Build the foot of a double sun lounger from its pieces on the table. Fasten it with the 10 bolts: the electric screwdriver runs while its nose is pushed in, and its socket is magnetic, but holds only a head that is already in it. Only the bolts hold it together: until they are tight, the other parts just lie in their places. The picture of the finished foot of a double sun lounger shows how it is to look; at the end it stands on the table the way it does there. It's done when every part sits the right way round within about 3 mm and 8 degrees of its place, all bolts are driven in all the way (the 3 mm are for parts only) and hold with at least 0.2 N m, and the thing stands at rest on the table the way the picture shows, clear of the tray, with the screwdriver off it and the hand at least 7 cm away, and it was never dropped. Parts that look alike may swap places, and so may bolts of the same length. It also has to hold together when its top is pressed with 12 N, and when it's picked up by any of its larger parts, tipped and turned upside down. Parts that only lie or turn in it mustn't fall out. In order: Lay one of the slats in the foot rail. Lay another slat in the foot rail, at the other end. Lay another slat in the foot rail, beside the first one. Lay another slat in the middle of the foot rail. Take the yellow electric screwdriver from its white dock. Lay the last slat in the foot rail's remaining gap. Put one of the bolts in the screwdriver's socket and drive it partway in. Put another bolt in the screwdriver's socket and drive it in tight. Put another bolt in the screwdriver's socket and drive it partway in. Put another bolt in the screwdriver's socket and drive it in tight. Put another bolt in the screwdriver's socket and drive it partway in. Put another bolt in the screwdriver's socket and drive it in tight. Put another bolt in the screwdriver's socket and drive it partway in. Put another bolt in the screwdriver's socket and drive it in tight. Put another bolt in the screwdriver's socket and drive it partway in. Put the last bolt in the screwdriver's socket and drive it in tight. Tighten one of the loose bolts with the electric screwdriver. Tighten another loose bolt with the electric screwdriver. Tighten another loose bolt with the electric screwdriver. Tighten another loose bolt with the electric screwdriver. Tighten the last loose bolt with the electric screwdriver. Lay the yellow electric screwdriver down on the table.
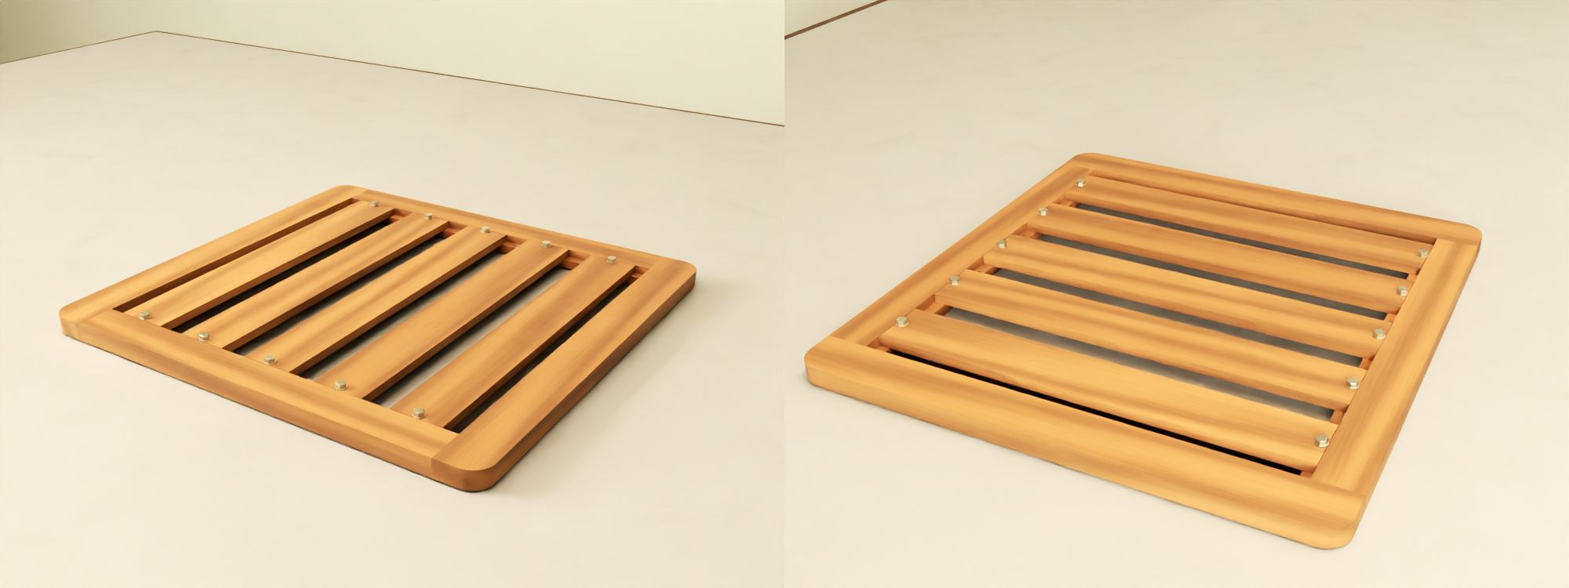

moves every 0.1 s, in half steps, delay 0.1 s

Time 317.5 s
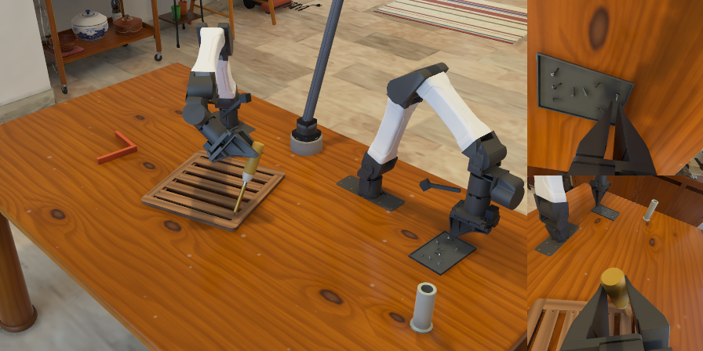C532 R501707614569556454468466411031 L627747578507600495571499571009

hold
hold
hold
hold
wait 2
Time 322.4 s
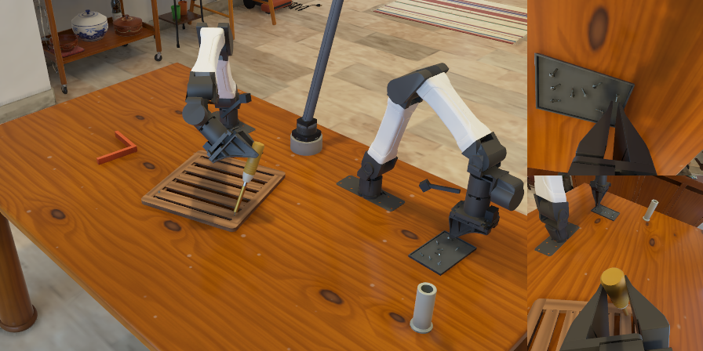C532 R501707614569556454468466411031 L627747578507600496571499571009

hold
hold
hold
hold
hold
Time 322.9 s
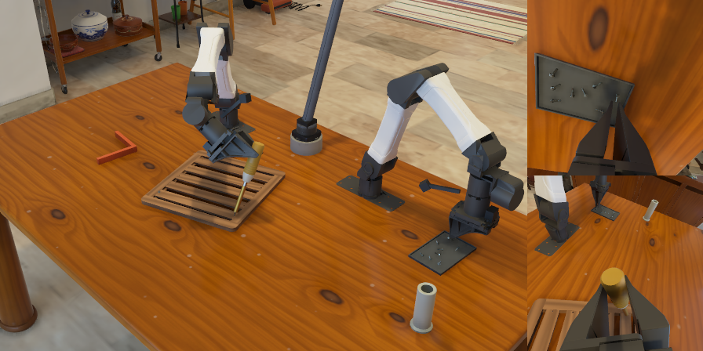C532 R501707614569556454468466411031 L627747578507600496571499571009

hold
hold
hold
hold
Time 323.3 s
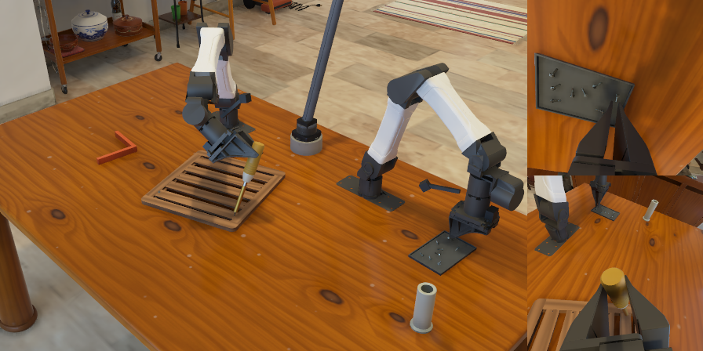C532 R501707614569556454468466411031 L627747578507600496571499571009

hold
hold
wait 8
R504494501501500496500 L503508500500502500500
R506496505504500495500 L501514498
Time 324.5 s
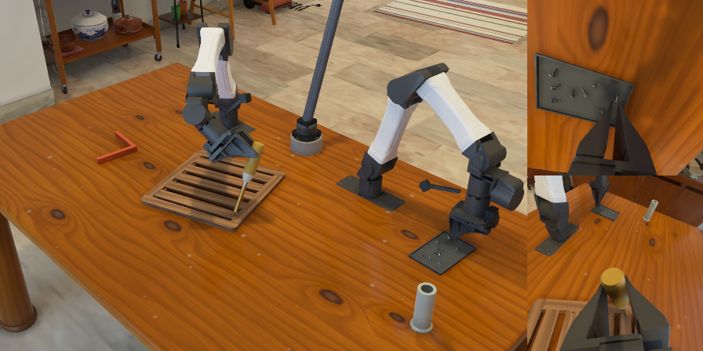C532 R501707614569556454468466411031 L627747578507600496571499571009

R506496508507500495500 L501520498
R508498512 L503518500500502500500
L501514498
R503492505505498494500 L501508498500502500491
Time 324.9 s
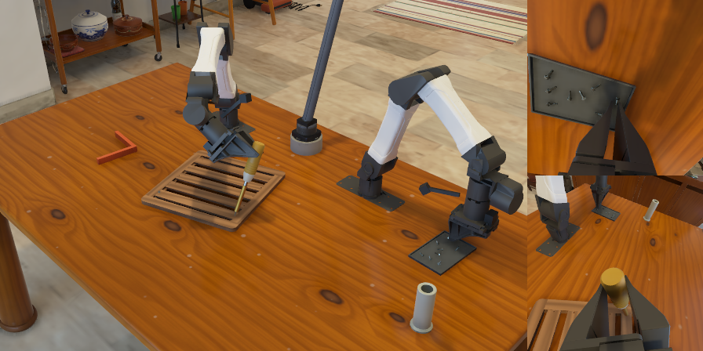C532 R502708615569556455468468411031 L627750578506600496572499570009

R494486498509496487500
R484478488513494479500
R475476483512496474500
R472476481511500472500
